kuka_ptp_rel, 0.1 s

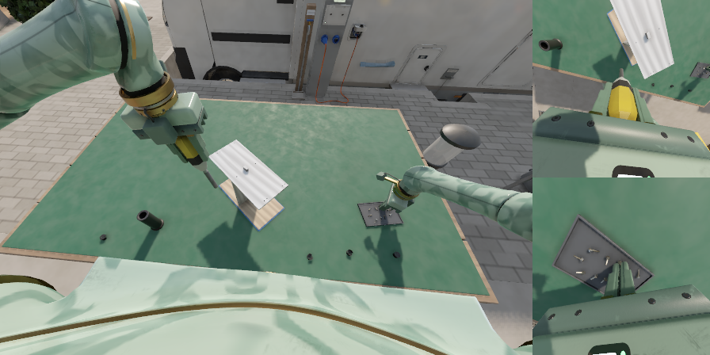R joints 59 51 -94 62 100 -61 -31, 447 -435 15, 0 0 -100, 89 -46 0, 2. L joints 87 51 -68 131 142 -123 129, 337 178 394, 1 -12 -99, 10 -99 12, 33. Torso joints 413. Base. Head 5 57. Camera 112 7 677, 54 5 -84, 9 -100 0

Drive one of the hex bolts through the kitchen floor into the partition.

R: GRIP(0.0)
L: PTP_REL {A1 0.85, A2 -3.87, A3 -1.02, A4 -2.05, A5 -0.88, A6 0.79, A7 0.94}
L: GRIP(0.0)
